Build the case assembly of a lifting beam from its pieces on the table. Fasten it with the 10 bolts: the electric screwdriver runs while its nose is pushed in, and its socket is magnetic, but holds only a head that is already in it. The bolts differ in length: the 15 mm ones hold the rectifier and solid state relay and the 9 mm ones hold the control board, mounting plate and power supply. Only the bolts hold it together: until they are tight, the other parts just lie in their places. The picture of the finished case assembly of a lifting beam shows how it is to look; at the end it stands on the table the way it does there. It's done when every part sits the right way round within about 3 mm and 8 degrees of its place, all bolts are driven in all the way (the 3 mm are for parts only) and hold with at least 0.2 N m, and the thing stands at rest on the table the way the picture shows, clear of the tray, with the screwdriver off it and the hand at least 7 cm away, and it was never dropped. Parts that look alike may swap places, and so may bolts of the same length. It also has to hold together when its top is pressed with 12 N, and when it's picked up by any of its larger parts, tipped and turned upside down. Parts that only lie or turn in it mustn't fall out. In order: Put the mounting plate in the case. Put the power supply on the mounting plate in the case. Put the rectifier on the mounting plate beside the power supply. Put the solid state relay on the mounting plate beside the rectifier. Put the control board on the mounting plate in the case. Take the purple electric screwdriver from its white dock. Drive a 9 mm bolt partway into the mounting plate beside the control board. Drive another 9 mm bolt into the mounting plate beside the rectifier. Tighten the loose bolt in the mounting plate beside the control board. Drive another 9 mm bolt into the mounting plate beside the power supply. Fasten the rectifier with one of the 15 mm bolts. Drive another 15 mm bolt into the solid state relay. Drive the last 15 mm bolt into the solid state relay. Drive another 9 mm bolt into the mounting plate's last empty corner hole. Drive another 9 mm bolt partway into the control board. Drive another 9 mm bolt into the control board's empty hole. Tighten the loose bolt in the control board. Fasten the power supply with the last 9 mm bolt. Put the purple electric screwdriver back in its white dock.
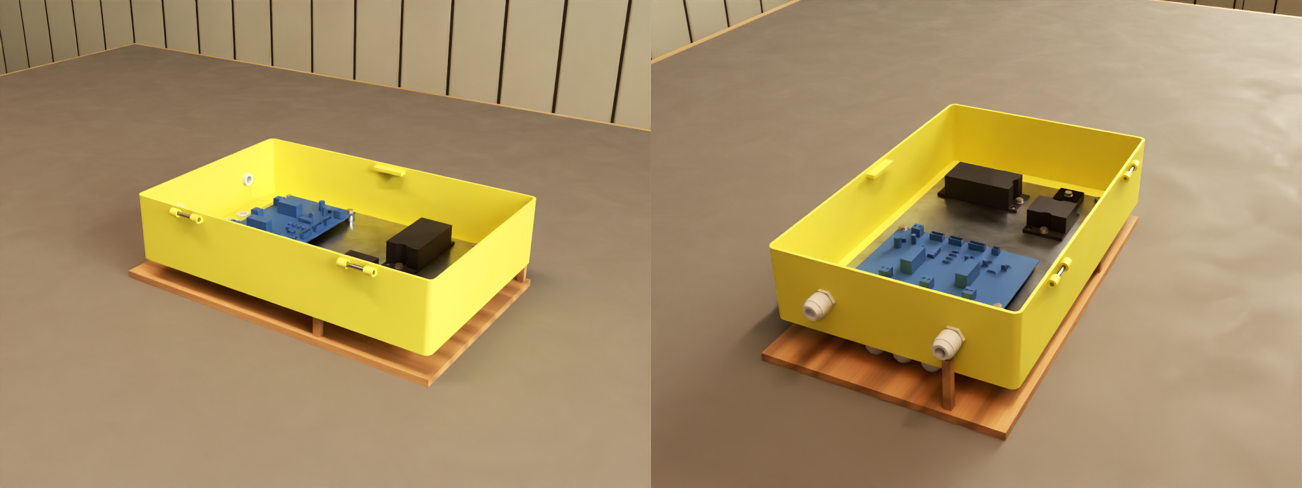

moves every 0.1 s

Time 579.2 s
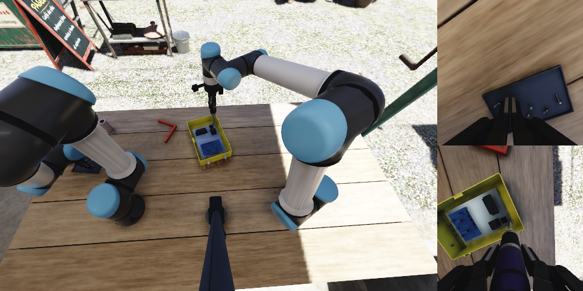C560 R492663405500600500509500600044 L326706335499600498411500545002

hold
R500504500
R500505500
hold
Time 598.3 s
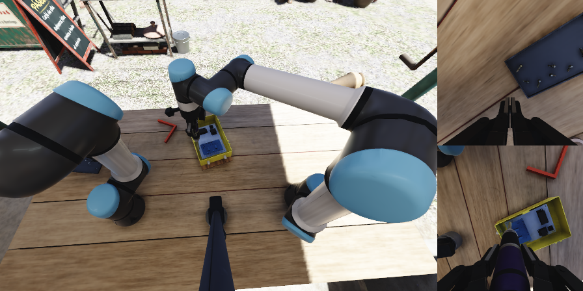C560 R472646355500600500509500600044 L346699344514599502422510562002

R469475532 L548490522507522478500
R467478534 L550490522507522477500
R466481535 L550490522507521477500
R467482535 L549491522506520477500
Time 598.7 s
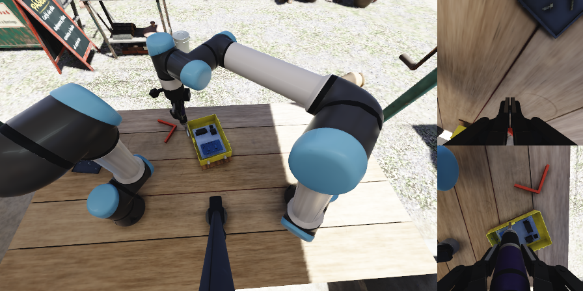C560 R458636370500600500509500600044 L367694354545589502451523584002

R467483534 L550491522506519477500
R469485532 L550491521505517477500
R474489527 L550491521505516478500
R481494519 L550491521504515478500
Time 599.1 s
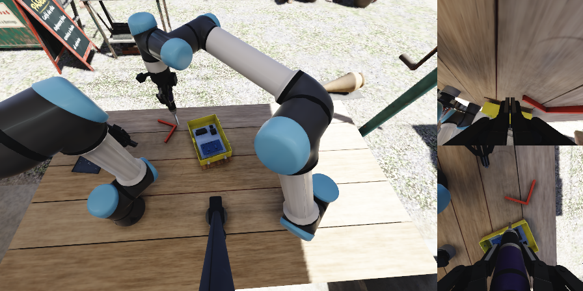C560 R446631383500600500509500600044 L389690363569572492483527595002

R489499511 L549490521503513478500
R495504505 L548490521502511478500
R498505502 L548490521502510478500
L548491521501509479500
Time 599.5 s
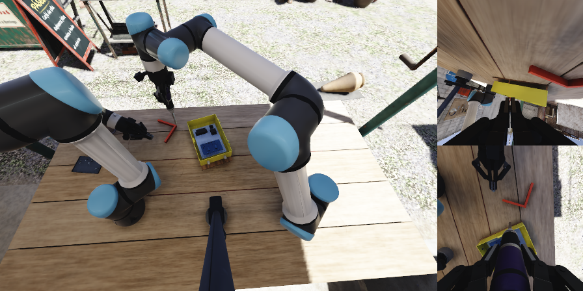C560 R443632385500600500509500600044 L410686372585548480508526596002

L547491521500507481500
L547491522499506482500
L545491521498504485500
L542492520498502489500
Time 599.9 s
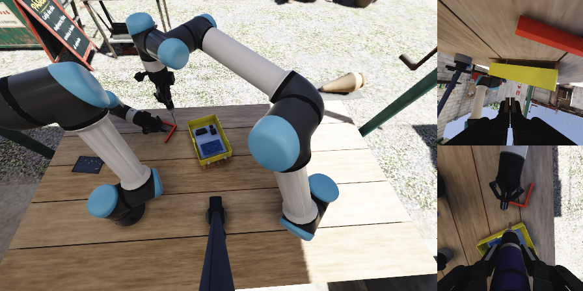C560 R443632385500600500509500600044 L431682381591528471522525594002

R500499500 L535494516499501493500
L525496511500500496500
L513498507
L505500503
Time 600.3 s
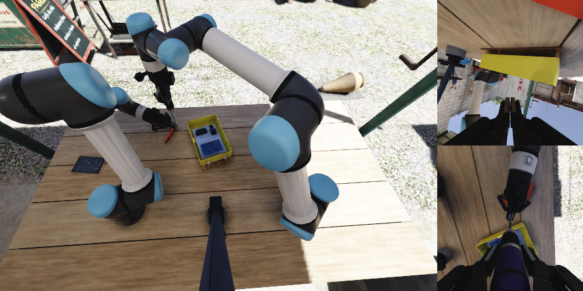C560 R443632385500600500509500600044 L440680385592524470524524594002

hold
hold
hold
hold
R500499500
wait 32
R500501500
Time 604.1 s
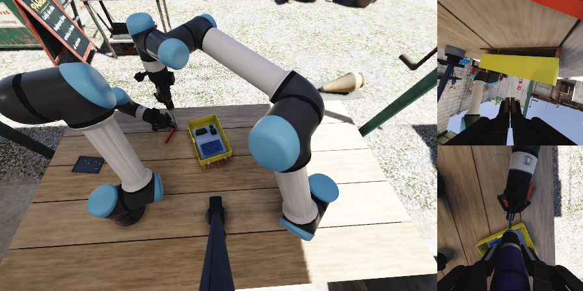C560 R443632385500600500509500600044 L440681385593523470524524594002

R499503499
R499503499 L500499501
R500502500
L500500500
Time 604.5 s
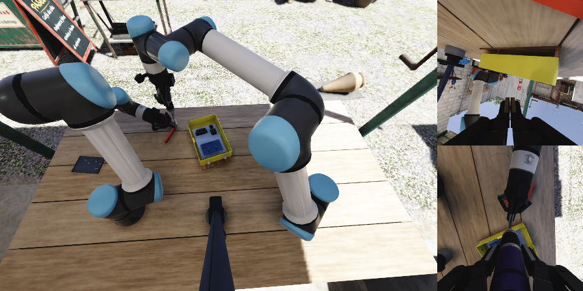C560 R443634385500600500509500600044 L440680385593523470524524594002

R500501500
R500501500
R500502500
R500501500
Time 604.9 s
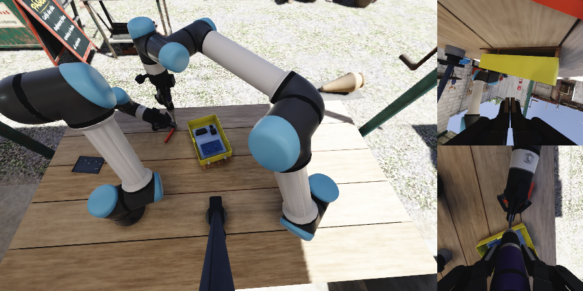C560 R443635385500600500509500600044 L440680385593523470524524594002

R500501500
R500499500 L500499500
hold
hold
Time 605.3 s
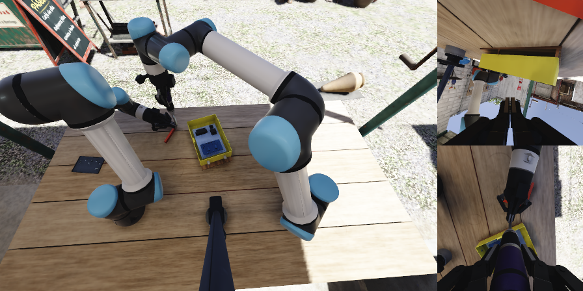C560 R443635385500600500509500600044 L440680385593523470524524594002

R500499500
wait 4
R500500500
R500501500
hold
R500500500
R500500501
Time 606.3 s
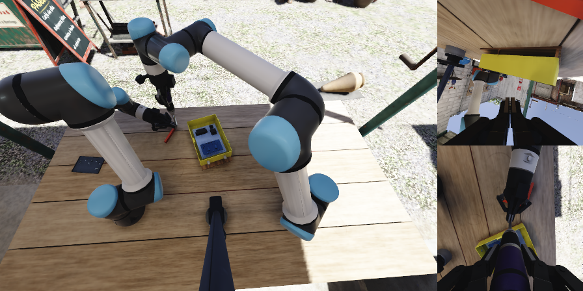C560 R443635385500600500509500600044 L440680385593524470524524594002

R501500502
R501500502
R501500502
hold
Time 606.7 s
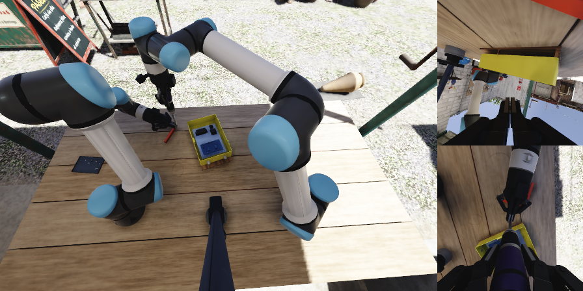C560 R443635385500600499509501600044 L440680385593524471524524594002

hold
R500500500 L500499500505500498500
L499499501512500496500
R500500499 L500500502515500495500
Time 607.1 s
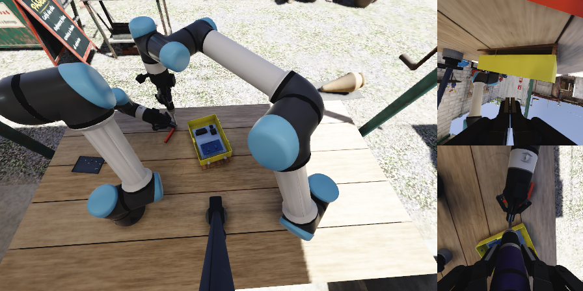C560 R443635386499600499509501600044 L440680385593524473524515596002

L500500502515501496500
R500500499 L500499501510500497500
R500500499
L500499500501500500500
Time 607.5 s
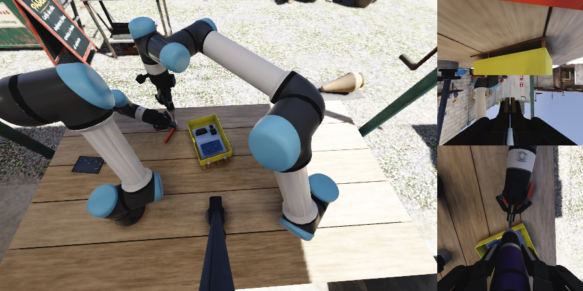C560 R443635385499600500509500600044 L440680386594523476524500597002

hold
hold
hold
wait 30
R499500500
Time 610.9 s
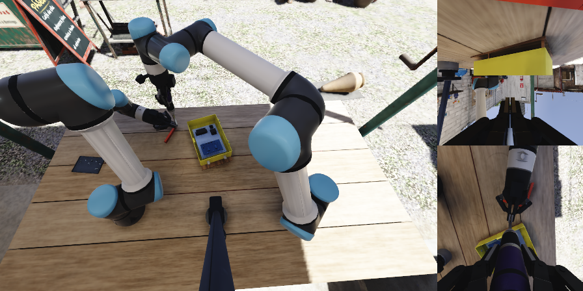C560 R443635385500600500509500600044 L440680386594524476525500597002

R499500500500504500500
R499500500500511500500
R500500500500516500500
R500500500500519500500
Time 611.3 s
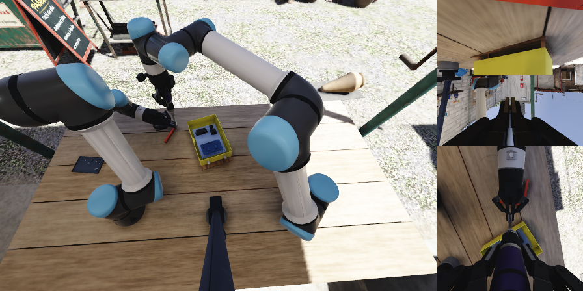C560 R443635385500600500526500596044 L440680386594524476525500597002

R500500500500519500500
R500499499500519500500
R500499499500519500500
R500499500500518500500
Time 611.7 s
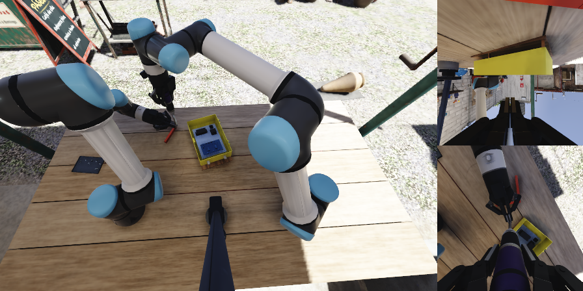C560 R443636385500600500553500585044 L440680386594524476525500597002

R500499500499519500500
R500499500499519500500
R500499499500519500500
R500499499500518500500 L500500501
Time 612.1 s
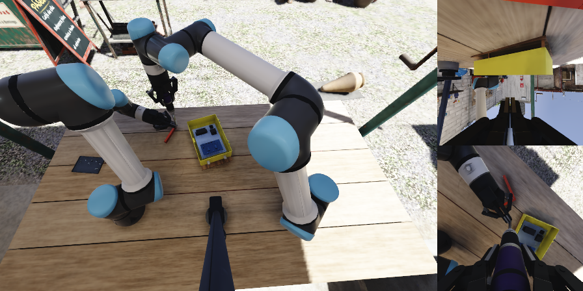C560 R443636385500600501575499566044 L440680386594524476525500597002

R500499500500518501500
R500499500499519501500
R499498500499519500500
R499498499499519500500
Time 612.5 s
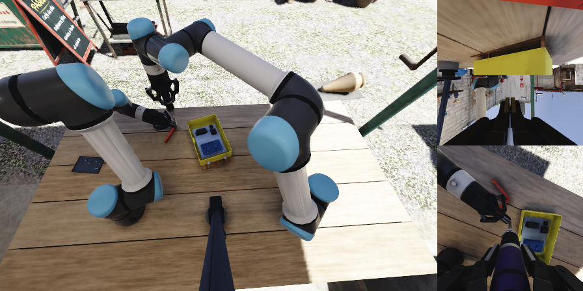C560 R443636385501600500591499542044 L440680386594524476525500597002

R500498499499519501500 L500500500
R500499499499518501500
R500499500499512501500
R500499500499499501500
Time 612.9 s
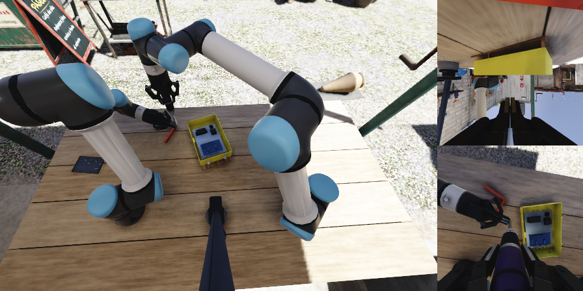C560 R443636385500600500597500522044 L440680386594524476525500597002

R500498500499491501500
hold
hold
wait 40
L500500500500500500514
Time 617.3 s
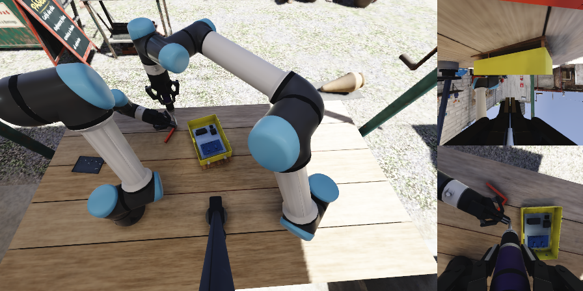C560 R443635385500600500596500530044 L440680386594524476525500597002

L501501500500500500507
hold
L500500500
hold
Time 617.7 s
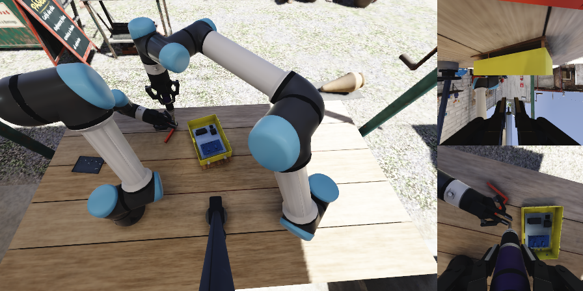C560 R443635385499600500596501530044 L440680386594524476525500597013

L495500501
L487500503
L478501502
L471503497499500501500
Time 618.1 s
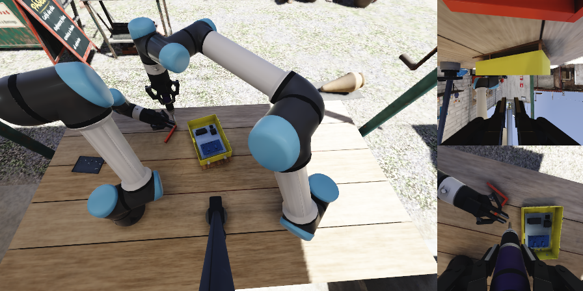C560 R443635385499600500596501530044 L435681387594524476525500597013

R500497500 L463504492498498504500
R501494501 L456506488497497507500
R506496503 L453507484495495511500
R513504506 L453508483493493515500
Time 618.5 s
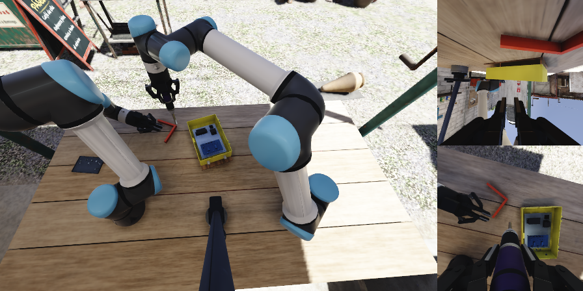C560 R444634385499600500595501530044 L416683382593532480519506598013

R520513510 L453508483492491517500
R528520514 L452508482492490518500
R531526515 L451508482491488519500
R530529515 L451508483490487519497
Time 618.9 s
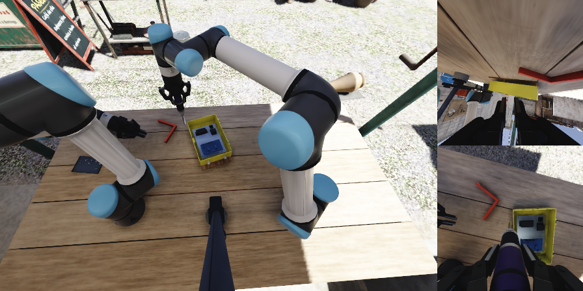C560 R455643391499600500595501530044 L395687374585552489499521598013

R522529511 L451508483490485519500
R513525507 L450507483490483520500
R506521503 L450507483489482520500
R502517501 L450508483489480520500
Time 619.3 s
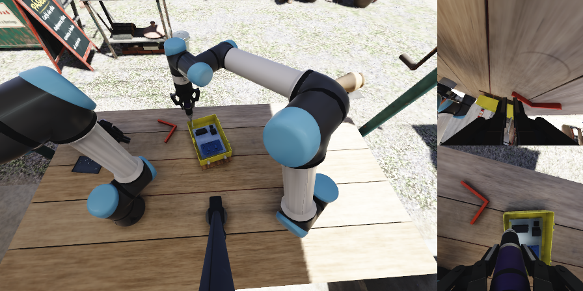C560 R462655394499600499596501530044 L374690366569572499468532589010

R500512500 L450508483489479519500
L450507483489477519500
L451507483489476519500
L450507481489474520500
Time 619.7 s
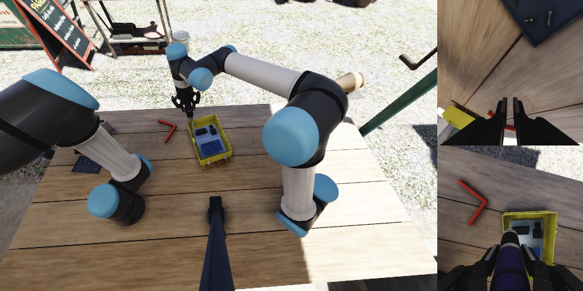C560 R462658395499600500595501530044 L352693359547588506432531567010

L450507482490473520500
L450507483490471519500
L451507483491471518500
L451507482492472518500
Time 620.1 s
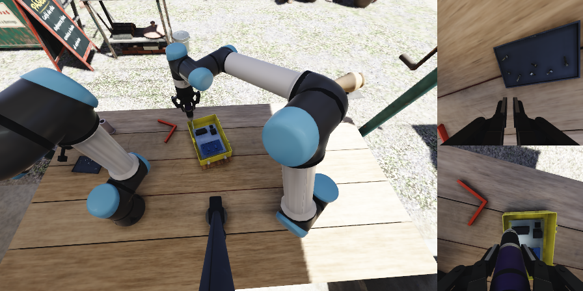C560 R462658394499600500595501530044 L330697351519598506405517528010

L452507482493476516500
L453508483495482512500
L462509486497490508500
L472509490498495504500
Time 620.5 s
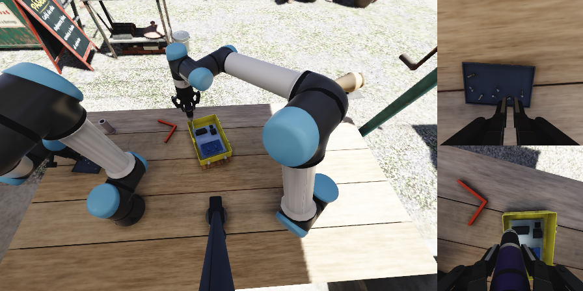C560 R462658394499600500596501530044 L311700344502600501400502500010

L483509495
L493510498
L499509500
hold
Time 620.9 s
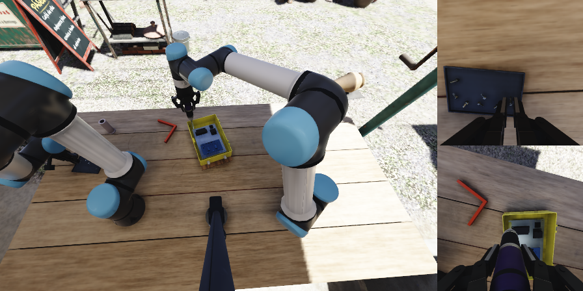C560 R462658394499600500595501530044 L307704342501600500400501499010

hold
L500499500
hold
hold
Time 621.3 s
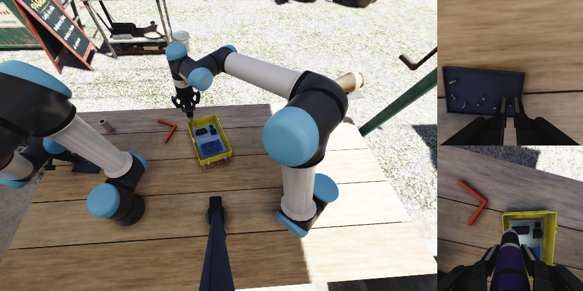C560 R462658394499600500596501530044 L307704342500600500400500499010

hold
hold
hold
hold
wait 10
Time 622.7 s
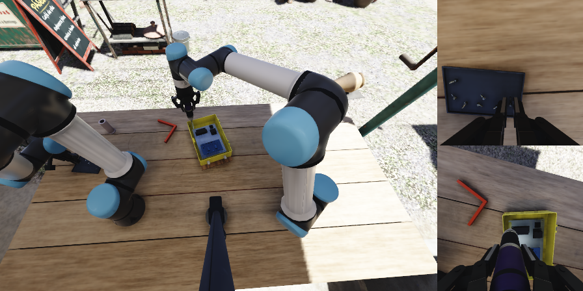C560 R462658394499600500596501530044 L307704342500600500400500499010

hold
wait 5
R500500500
R501502499
R502503499
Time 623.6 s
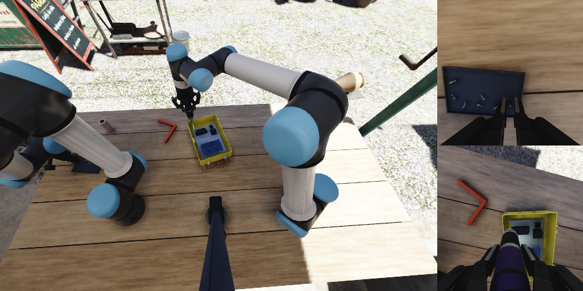C560 R462659394499600500595501530044 L307704342500600500400500499010

R501503500
R500503500
R500503500
R500503500
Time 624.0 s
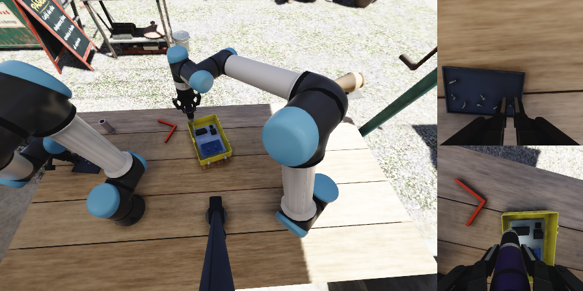C560 R462661394500600500596501530044 L307704342500600500400500499010

R500503500
R500502500
R500499500
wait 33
R499500500 L500503500
L499506500
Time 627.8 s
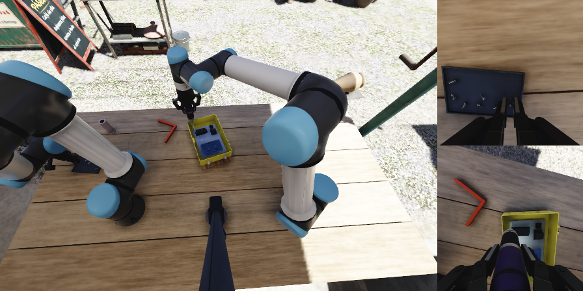C560 R462661394500600500596500530044 L307705342500600500400500499010

R499500499 L499507500
L500507500
R501500498 L500506500
R502500499 L500505500
